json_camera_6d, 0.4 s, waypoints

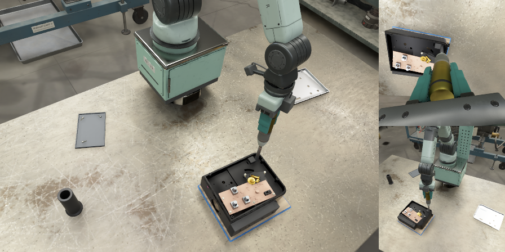R 213 -7 772, 1 67 74, 64 -58 51, 33. Camera 829, 8 -60 -80
{"arm": {"position": [0.213, -0.007, 0.772], "rotation": [-0.768, -0.472, 0.434, 0.641, -0.577, 0.507], "gripper": 0.033}}

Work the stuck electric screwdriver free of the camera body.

{"arm": {"position": [0.211, -0.011, 0.775], "rotation": [-0.767, -0.463, 0.444, 0.641, -0.575, 0.508], "gripper": 0.000}}
